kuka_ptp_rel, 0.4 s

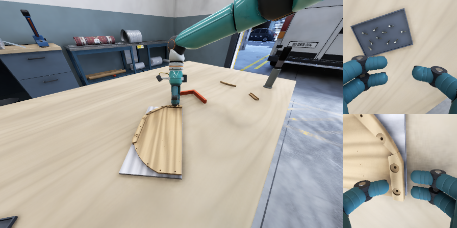R joints 64 63 -73 63 106 -77 58, 467 -386 20, -21 23 -95, 61 -73 -31, 26, tips 0 -22 129, 12 21 131, -12 21 131. L joints 94 65 -91 121 90 -72 110, 380 174 151, 1 0 -100, -82 -57 -1, 30, tips 0 24 129, 12 -23 131, -12 -23 131. Torso joints 481. Base. Head -45 36. Camera 170 -62 292, 57 -57 -59, -71 -70 0

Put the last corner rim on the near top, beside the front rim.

R: PTP_REL {A1 3.68, A2 6.66, A3 -0.53, A4 4.53, A5 1.67, A6 -2.57, A7 -1.46}
R: GRIP(29.7)
L: PTP_REL {A1 0.39, A2 0.22, A3 0.21, A4 0.35, A5 0.04, A6 -0.21, A7 0.25}
L: GRIP(29.9)
SET_torso({t1 -1.3})
